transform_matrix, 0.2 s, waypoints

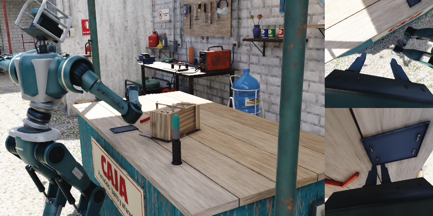R 453 -175 43, 17 33 -93, -89 46 1, 12. L 391 324 273, 11 -32 -94, -94 -34 0, 69. Base. Camera -1024 -1475 599, 79 56 -24, 57 -82 -3
right matrix: -0.432 -0.886 0.167 0.453 -0.821 0.463 0.332 -0.175 -0.372 0.007 -0.928 0.043; gripper: 0.012
left matrix: 0.319 -0.941 0.114 0.391 -0.886 -0.339 -0.318 0.324 0.338 0.000 -0.941 0.273; gripper: 0.069
base: 0.000 0.000 0.000

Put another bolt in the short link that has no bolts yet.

right matrix: -0.404 -0.887 0.224 0.453 -0.764 0.462 0.450 -0.178 -0.502 0.011 -0.865 0.036
left matrix: 0.329 -0.937 0.118 0.392 -0.883 -0.349 -0.313 0.324 0.335 -0.001 -0.942 0.273
